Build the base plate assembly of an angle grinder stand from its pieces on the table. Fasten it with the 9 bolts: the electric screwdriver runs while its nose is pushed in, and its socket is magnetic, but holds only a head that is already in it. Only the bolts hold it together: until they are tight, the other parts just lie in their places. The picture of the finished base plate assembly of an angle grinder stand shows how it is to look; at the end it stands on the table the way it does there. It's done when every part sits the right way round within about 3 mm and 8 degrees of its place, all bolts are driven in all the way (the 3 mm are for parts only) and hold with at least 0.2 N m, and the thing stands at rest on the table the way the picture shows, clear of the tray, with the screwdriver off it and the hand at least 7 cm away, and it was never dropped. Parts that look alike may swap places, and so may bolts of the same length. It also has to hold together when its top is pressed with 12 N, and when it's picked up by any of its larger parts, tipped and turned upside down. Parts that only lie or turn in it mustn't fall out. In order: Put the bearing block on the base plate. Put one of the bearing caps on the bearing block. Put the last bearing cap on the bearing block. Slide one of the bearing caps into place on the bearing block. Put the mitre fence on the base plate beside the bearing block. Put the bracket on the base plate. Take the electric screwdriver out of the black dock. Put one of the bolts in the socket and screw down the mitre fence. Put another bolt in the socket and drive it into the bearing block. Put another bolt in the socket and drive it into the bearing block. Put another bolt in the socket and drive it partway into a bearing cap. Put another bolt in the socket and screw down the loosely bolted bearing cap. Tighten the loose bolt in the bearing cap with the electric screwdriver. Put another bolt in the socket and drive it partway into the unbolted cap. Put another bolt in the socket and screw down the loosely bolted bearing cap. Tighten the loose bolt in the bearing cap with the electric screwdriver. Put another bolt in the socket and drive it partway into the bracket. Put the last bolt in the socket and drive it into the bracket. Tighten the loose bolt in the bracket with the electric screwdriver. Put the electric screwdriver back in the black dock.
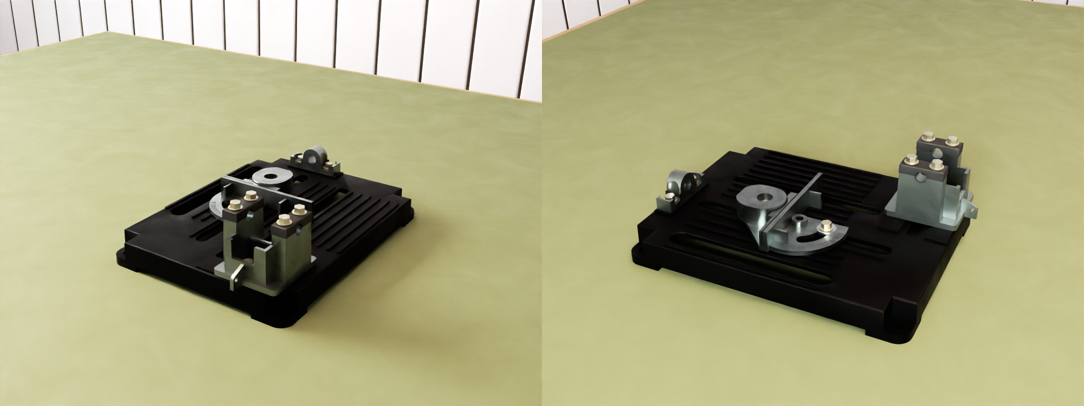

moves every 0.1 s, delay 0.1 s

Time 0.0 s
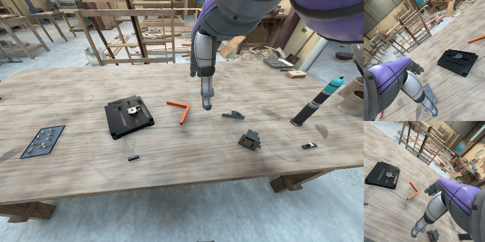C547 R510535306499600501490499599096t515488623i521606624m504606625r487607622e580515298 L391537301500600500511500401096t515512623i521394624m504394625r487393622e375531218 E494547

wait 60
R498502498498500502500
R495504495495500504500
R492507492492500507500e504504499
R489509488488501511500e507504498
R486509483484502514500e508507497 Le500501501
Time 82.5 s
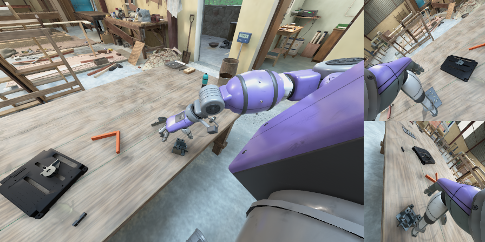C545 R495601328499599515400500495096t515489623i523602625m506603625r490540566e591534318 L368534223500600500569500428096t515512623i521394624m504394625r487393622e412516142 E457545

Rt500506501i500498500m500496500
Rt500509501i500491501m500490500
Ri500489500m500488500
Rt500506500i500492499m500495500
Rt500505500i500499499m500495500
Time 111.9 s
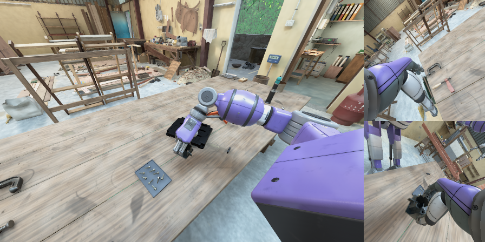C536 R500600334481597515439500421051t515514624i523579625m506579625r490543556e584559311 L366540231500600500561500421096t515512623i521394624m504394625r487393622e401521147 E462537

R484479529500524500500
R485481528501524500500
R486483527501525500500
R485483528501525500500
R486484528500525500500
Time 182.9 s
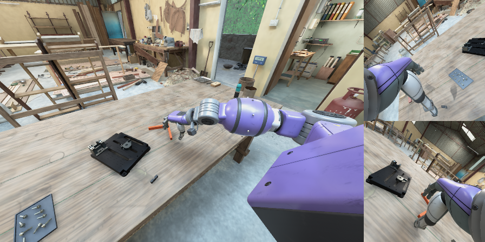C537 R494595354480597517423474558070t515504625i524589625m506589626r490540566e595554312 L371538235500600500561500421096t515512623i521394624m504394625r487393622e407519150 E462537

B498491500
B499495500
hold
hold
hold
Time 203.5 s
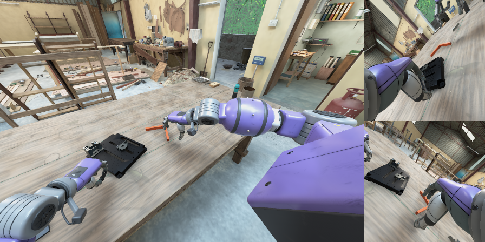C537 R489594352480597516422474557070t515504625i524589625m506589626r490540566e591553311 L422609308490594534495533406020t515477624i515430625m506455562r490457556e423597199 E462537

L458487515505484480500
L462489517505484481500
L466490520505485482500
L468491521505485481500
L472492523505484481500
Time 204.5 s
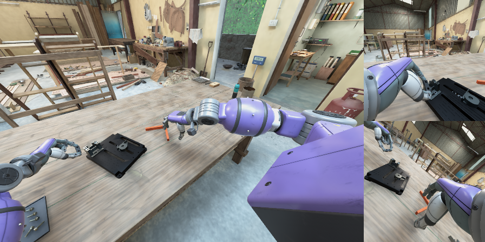C537 R489594352480597517422474557070t515504625i524589625m506589626r490540566e591553311 L390599330530577557568525431020t515477624i515430625m506455562r490457556e425591222 E462537

L501505531505485483500e503490519
L505508530504486484500t500490498e505491520
L507511525503488487500e506493516
L507513518502492491500
L504517509501495495500e505499506
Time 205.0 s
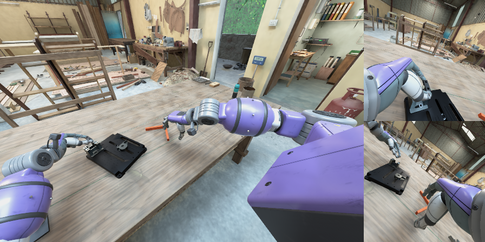C537 R489594352480597516422474557070t515504625i524589625m506589626r490540566e591553311 L390602347535561571588505453020t515477624i515430625m506455562r490457556e426585233 E462537

L502518503501498498500
L500511501t501490498
hold
L500500500
hold
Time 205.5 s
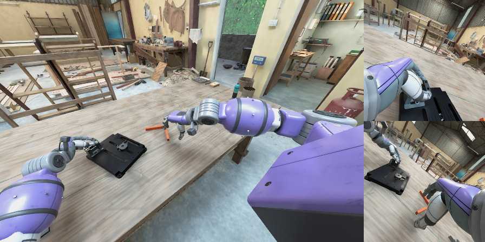C537 R489594352480597516422474557070t515504625i524589625m506589626r490540566e591553311 L391608350535558574590501456019t515477624i515430625m506455562r490457556e427585235 E462537

hold
L500500500
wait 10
Lt502490498
hold
hold
hold
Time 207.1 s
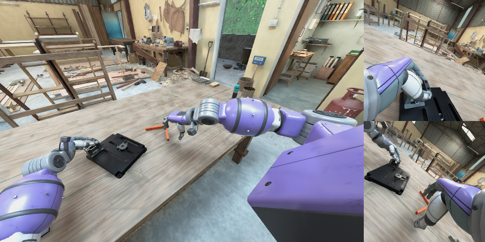C537 R489594352480597516422474557070t515504625i524589625m506589626r490540566e591553311 L391608349535558574590501456019t516477624i515430625m506455562r490457556e427585234 E462537

Lt500490498
hold
hold
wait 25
L500501500500500499500
L499502501502500497500
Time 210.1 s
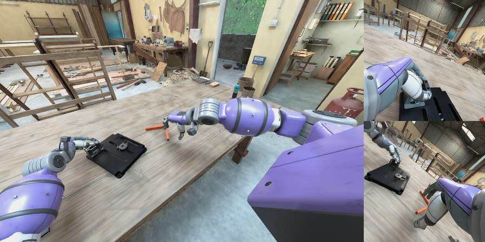C537 R489594352480597516422474557070t515504625i524589625m506589626r490540566e591553311 L391608349535558574590501456019t515477624i515430625m506455562r490457556e427585234 E462537

L499503501502500496500
L499505501502500497500
L499505500
hold
hold
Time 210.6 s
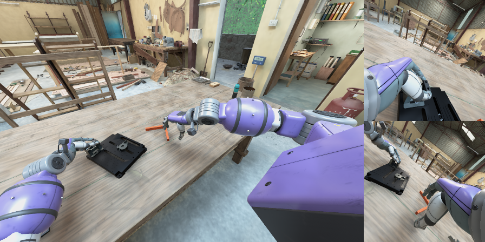C537 R489594352480597517422474557070t515504625i524589625m506589626r490540566e591553311 L391610350537554575590499456019t515477624i515430625m506455562r490457555e427585235 E462537

hold
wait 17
Lt500490498
hold
hold
hold
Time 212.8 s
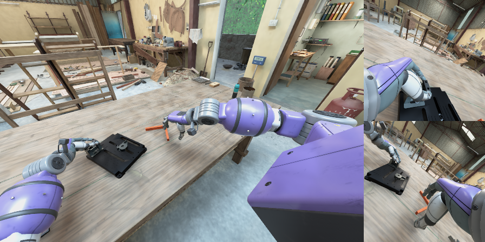C537 R489594352480597516422474557070t515504625i524589625m506589626r490540566e591553311 L391610350537554575590499457019t515477624i515430625m506455562r490457555e427585235 E462537

hold
hold
hold
hold
Lt501490498
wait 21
L501504501
hold
L501506500
L501506500
Lt502490498
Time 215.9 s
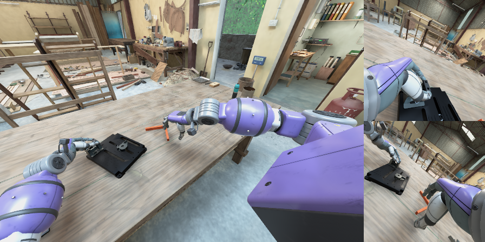C537 R489594352480597517422474557070t515504625i524589625m506589626r490540566e591553311 L391610350537554575590499457019t515477624i515430625m506455562r490458555e427585235 E462537

Lr500499501
hold
Lt500490498
hold
Lt500494499i500506499
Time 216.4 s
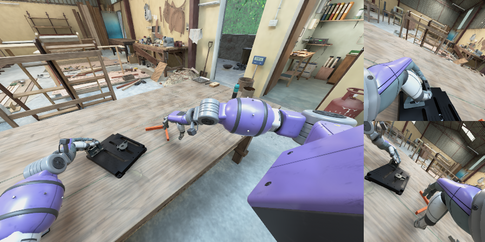C537 R489594352480597517422474557070t515504625i524589625m506589626r490540566e591553311 L391610350537555575590499457019t516477624i515430625m506455562r490457555e427585235 E462537

Lt500499500i500501500r500501500
Lt500501500i500499500r500501500
Lt501502500i501499500r500499500
Lt501502500i501498500r500499500
L502506500i500499500
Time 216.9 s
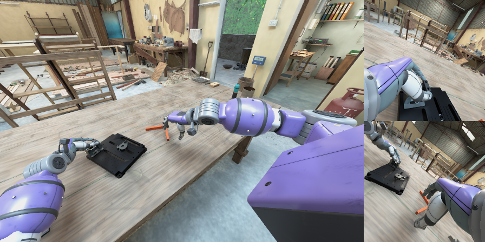C537 R489594352480597517422474557070t515504625i524589625m506589626r490540566e591553311 L391610350537555575590499457022t515479625i515428626m506455562r490458555e427585235 E462537

Lt500504500i500496500m500500501r500500501
Lt499503500m500501505r501503504
Lm500501506r500502507
Lm500500506r500501508
Lm500500506r500499509
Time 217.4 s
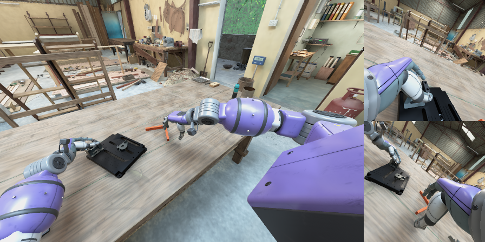C537 R489594352480597517422474557070t515504625i524589625m506589626r490540566e591553311 L391610350537554575590499457027t515482625i515424626m506456567r490460558e427585235 E462537

Lm500501505r500500504
Lr500500504
Lm500500502r500500504
hold
hold
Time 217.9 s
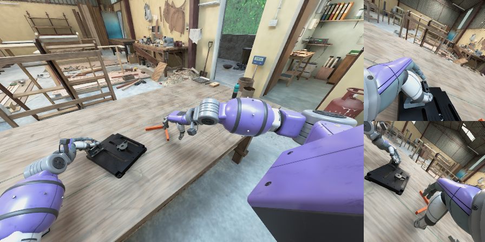C537 R489594352480597517422474557070t515504625i524589625m506589626r490540566e591553311 L391610350537555575590499457027t515483625i515424626m506457574r490460566e427585235 E462537

L501504500t500502500i500498500r500500501
L502500500r500500499
L502494499
L501487499
L500481499
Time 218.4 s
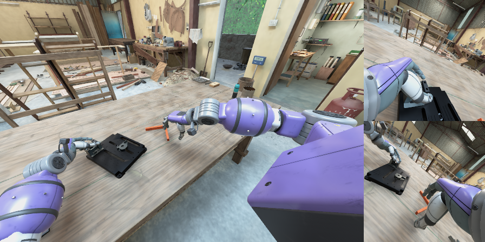C537 R489594352480597516422474557070t515504625i524589625m506589626r490540566e591553311 L391609350537555575590498456030t515484625i515422626m506456574r490460567e428585235 E462537

L501480500
L500482500
L500488500
hold
hold
